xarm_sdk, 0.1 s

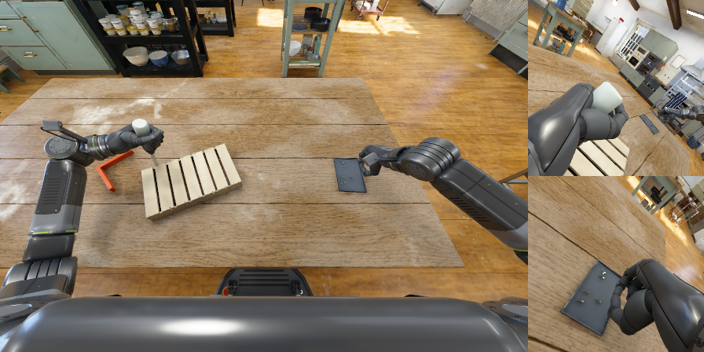R 431 -327 835, 0 0 -100, 100 -1 0, 0, tips 19 42 106, 20 52 107, 7 45 63, -10 43 56, -22 41 51. L 442 278 953, -26 -94 -23, -95 29 -12, 0, tips 35 -63 103, 20 -36 70, 5 -35 70, -9 -31 65, -22 -29 64. Base. Head 0 53. Camera 103 0 1322, 53 0 -85, 0 -100 0
right.set_servo_cartesian([430.8, -326.9, 835.0, -179.9, -0.1, 89.5])
right.set_gripper_position(0)
right.move_thumb(18.9, 41.9, 106.3)
right.move_index(19.6, 51.6, 107.2)
right.move_middle(6.8, 45.1, 62.9)
right.move_ring(-9.8, 43.4, 55.8)
right.move_little(-21.8, 41.5, 50.9)
left.set_servo_cartesian([442.3, 277.6, 953.4, -151.9, -74.8, -134.3])
left.set_gripper_position(0)
left.move_thumb(35.3, -63.5, 102.6)
left.move_index(19.9, -36.3, 69.6)
left.move_middle(5.5, -34.6, 69.6)
left.move_ring(-9.1, -30.5, 65.2)
left.move_little(-21.6, -29.2, 64.0)
base.move(0.0, 0.0, 0.0)
head.move(0.1, 53.3)

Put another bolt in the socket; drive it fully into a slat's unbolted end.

right.set_servo_cartesian([431.0, -327.0, 834.8, -179.9, -0.1, 89.5])
right.move_thumb(18.9, 46.8, 102.3)
right.move_index(20.2, 47.2, 104.9)
right.move_middle(6.8, 45.0, 63.0)
right.move_ring(-10.0, 43.2, 55.9)
right.move_little(-21.1, 41.5, 51.6)
left.set_servo_cartesian([439.4, 258.3, 937.6, -165.0, -67.8, -121.6])
left.move_thumb(34.0, -65.3, 101.7)
left.move_index(21.2, -45.3, 55.6)
left.move_middle(5.5, -46.4, 58.5)
left.move_ring(-10.8, -43.2, 53.1)
left.move_little(-22.3, -41.1, 47.2)
